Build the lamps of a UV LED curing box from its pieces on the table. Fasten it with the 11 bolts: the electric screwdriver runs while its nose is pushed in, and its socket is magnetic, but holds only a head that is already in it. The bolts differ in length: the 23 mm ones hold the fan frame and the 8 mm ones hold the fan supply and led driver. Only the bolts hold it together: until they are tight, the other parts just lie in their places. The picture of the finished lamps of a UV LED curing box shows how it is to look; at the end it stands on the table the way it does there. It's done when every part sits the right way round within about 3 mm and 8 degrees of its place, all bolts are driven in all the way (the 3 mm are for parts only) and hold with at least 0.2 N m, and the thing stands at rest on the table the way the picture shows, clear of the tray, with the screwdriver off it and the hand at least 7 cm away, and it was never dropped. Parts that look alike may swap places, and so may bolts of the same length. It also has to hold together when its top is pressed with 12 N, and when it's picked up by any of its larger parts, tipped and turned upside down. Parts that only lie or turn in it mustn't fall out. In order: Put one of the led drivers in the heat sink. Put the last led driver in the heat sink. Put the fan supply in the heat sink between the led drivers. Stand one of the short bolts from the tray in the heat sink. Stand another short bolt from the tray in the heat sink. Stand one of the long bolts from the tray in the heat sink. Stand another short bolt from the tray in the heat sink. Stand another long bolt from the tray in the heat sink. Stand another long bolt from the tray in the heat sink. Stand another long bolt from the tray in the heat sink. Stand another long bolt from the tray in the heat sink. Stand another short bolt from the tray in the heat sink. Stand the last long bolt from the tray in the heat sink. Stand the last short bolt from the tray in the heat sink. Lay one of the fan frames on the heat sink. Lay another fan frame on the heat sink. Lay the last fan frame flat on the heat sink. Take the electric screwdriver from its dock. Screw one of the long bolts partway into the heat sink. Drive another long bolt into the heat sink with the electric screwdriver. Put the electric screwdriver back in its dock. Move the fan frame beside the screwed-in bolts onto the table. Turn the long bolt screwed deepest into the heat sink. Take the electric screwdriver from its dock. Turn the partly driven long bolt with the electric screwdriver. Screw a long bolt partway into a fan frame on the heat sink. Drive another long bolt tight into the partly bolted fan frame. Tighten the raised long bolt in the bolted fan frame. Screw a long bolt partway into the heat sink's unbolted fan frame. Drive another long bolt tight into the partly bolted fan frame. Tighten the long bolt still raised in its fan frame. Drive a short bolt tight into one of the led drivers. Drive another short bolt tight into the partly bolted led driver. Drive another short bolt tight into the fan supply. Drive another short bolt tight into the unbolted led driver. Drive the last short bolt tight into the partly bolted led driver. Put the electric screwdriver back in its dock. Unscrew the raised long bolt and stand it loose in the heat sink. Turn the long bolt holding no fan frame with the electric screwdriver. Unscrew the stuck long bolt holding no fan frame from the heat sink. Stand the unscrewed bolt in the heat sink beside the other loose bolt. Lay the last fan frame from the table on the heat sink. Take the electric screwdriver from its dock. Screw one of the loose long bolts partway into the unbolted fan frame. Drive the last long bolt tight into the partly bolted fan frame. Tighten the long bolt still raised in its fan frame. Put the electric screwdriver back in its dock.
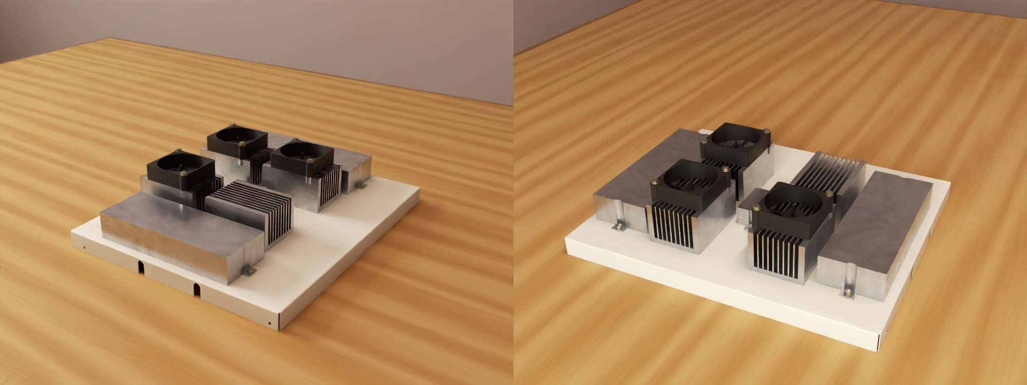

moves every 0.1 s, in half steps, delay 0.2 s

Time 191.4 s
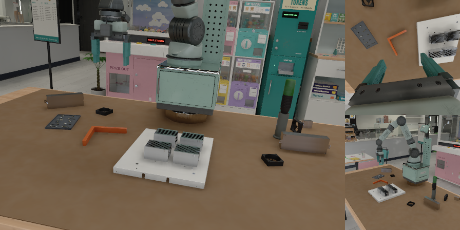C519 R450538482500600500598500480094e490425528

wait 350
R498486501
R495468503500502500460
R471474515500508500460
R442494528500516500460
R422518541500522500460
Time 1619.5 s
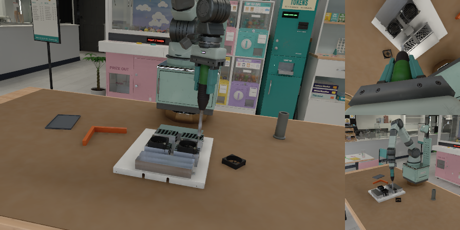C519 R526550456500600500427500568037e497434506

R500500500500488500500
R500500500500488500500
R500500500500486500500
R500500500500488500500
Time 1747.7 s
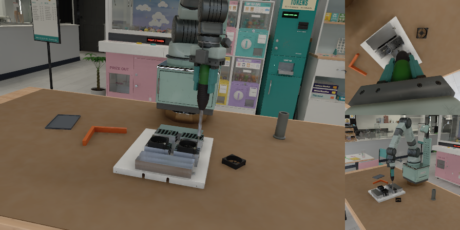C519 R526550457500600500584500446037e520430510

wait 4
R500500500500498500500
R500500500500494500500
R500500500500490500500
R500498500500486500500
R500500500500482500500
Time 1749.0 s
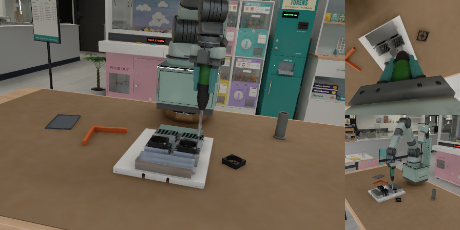C519 R526550457500600500591500458037e519430510

hold
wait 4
R500500500500498500500
R500498500500494500500
R500500500500488500500
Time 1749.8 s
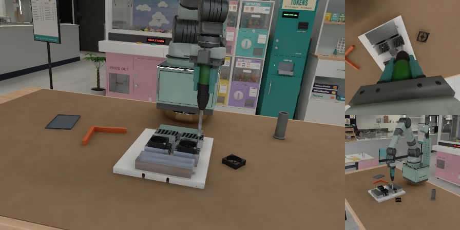C519 R526550457500600500592500460037e519430510

R500500500500484500500
R500500500500482500500
R500498500500484500500
R500498500500488500500
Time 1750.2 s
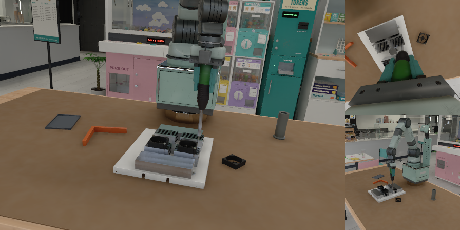C519 R526550457500600500595500469037e519430510

R500500500
hold
hold
hold
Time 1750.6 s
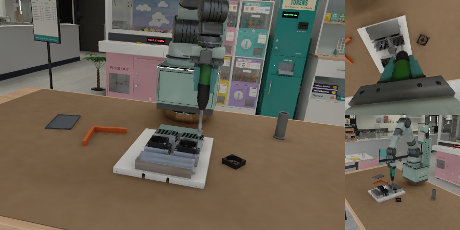C519 R526550457500600500597500474037e518430510

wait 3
R500500500500498500500
R500500500500494500500
R500500500500488500500
R500500500500482500500
R500500500500482500500
R500500500500484500500
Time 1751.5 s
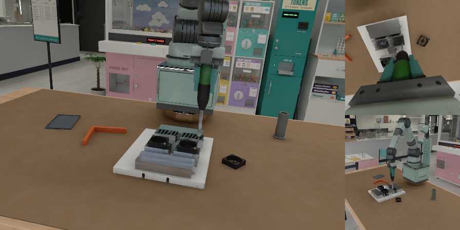C519 R526550457500600500598500482037e518430510

R500498500500490500500
hold
R500500500
hold
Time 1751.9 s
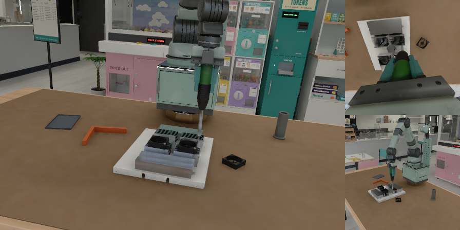C519 R526550457500600500599500490037e517430510

hold
hold
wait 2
R500500500500496500500
R500500500500492500500
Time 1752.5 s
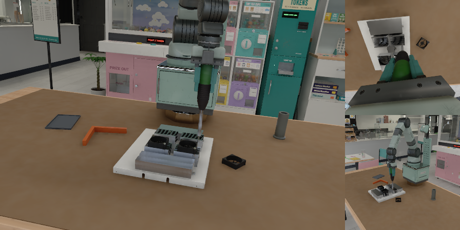C519 R526550457500600500599500490037e517430510

R500498500500486500500
R500500500500482500500
R500500500500482500500
R500500500500486500500
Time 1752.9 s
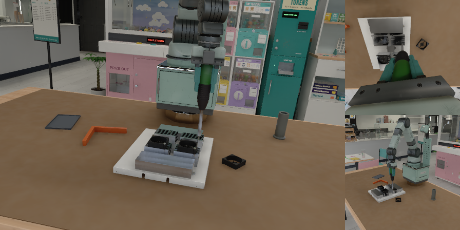C519 R526550457500600500600500498037e517430510

R500500500500492500500
R500498500500496500500
hold
hold
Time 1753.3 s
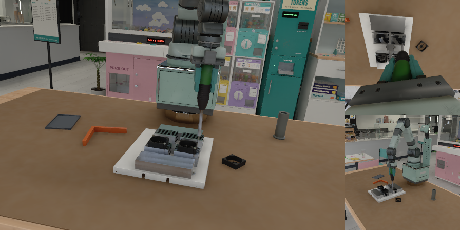C519 R526550457500600500600500505037e516430510

hold
hold
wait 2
R500500500500498500500
R500500500500492500500
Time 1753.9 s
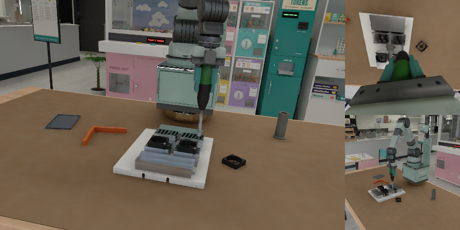C519 R526550457500600500600500506037e516430510

R500500500500486500500
R500500500500482500500
R500500500500482500500
R500500500500486500500
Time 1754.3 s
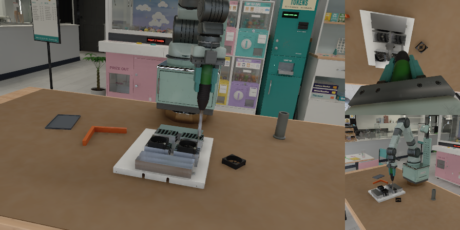C519 R526550457500600500599500514037e516430510

R500500500500492500500
R500500500500496500500
hold
hold
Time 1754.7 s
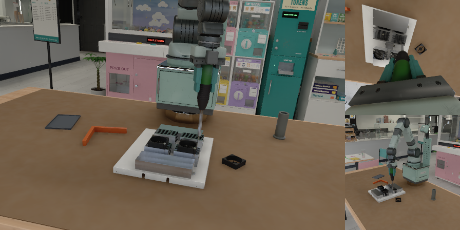C519 R526550457500600500598500521037e515430510

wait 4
R500498500500496500500
R500498500500482500500
R498496501500466500500
R500496500500446500500
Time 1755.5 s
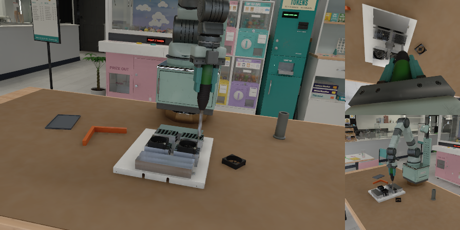C519 R526550457500600500597500526037e515430510

R500496500500430500500
R500496500501410502500
R498496501500398500500
R497496499500392500500
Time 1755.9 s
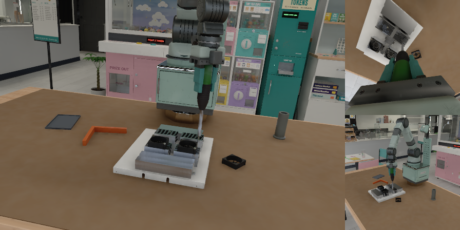C519 R526550457500600500573500568037e511430509

R500496500501390502500
R500496500501388502500
R500496500500388500500
R500496500500392500500
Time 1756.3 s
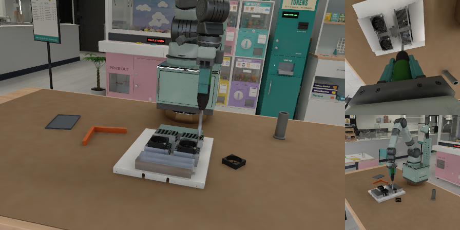C519 R526550457500600500503500600037e505431508

R500496500501390502500
R500496500501392502500
R498498501502390499500
R498498501500390500500
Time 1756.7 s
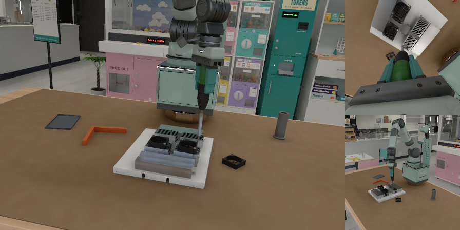C519 R526550457500600500432500574037e498433507

R498496501500394500500
R500496500501408502500
R500496500501426502500
R498496501501444502500
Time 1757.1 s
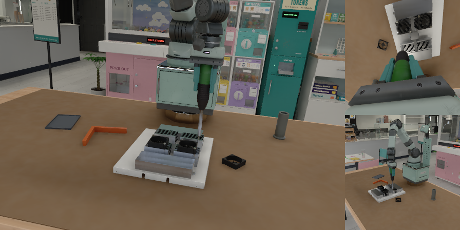C519 R526550457500600500400500509037e491436506

R498496501501462502500
R498496501501480502500
R498496501501494502500
Re507496500
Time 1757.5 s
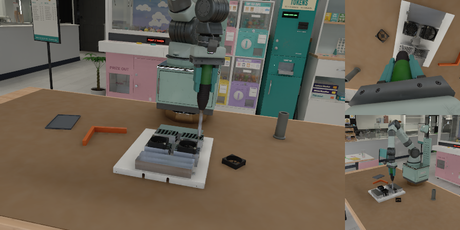C519 R526550457500600500402500479037e488437505

hold
hold
hold
hold
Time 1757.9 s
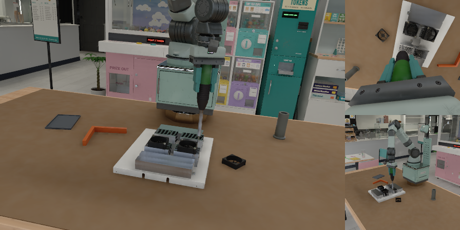C519 R526550457501600500402501479037e488437505

R500494500
R500488500
R500482500
R500480500
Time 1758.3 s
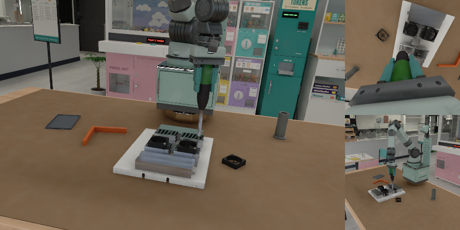C519 R526549457500600500402500479037e488437506

R500480500
R500482500
R502484499
hold
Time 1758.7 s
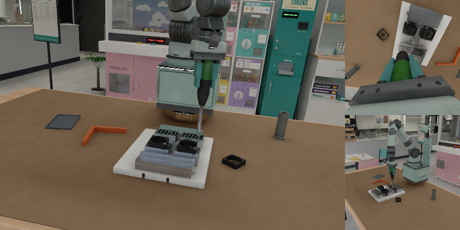C519 R526545457500600500402500479037e488435508

hold
hold
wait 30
R500484500
R501468502
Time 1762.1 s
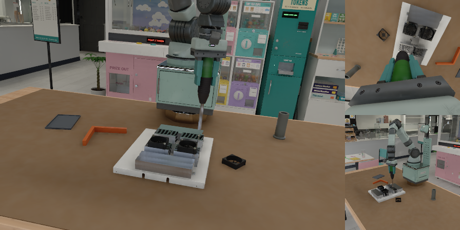C519 R526544456500600500402500479037e489435508

R523458501500506500500
R553458500500514500500
R581462505500520500500
R594472513500524500500
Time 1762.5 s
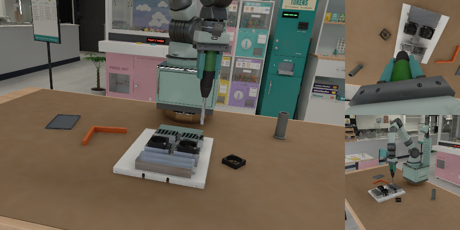C519 R531537457500600500401500483037e492432511

R604476518500526500500
R606482524500528500500
R602482529500528500500
R604484535499528498500
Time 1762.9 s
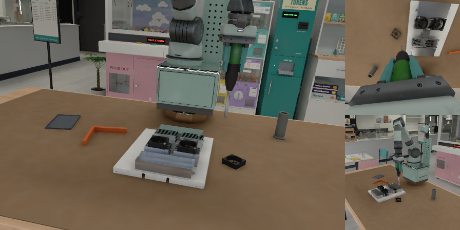C519 R551533460499600500400499501037e503431509

R596486538499526498500
R594486545500526500500
R594488552502526499500
R593490558500526500500
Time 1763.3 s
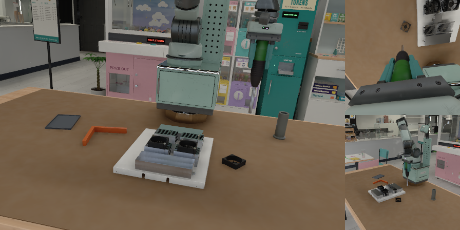C519 R571530468500600500402500521037e514430509

R588494561500526500500
R584494566500526500500
R582498570502526499500
R576500572500526500500
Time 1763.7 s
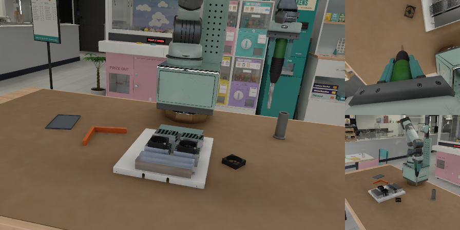C519 R590529481499600500408499539037e526430511

R574502580500526500500
R569502584500526500500
R560506578501522497500
R551510567499520498500
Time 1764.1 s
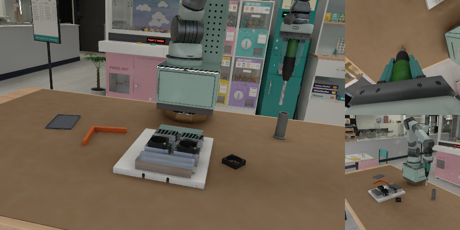C519 R605529497499600500417499555037e536431513

R535516548500514500500
R521522531500508500500
R507520514502504499500
R502512506
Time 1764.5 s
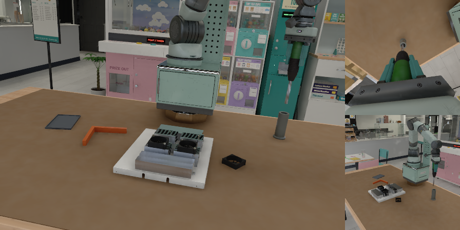C519 R613533508500600499423500564037e544432515

R501504502
R500504500
R500504500
R500504500
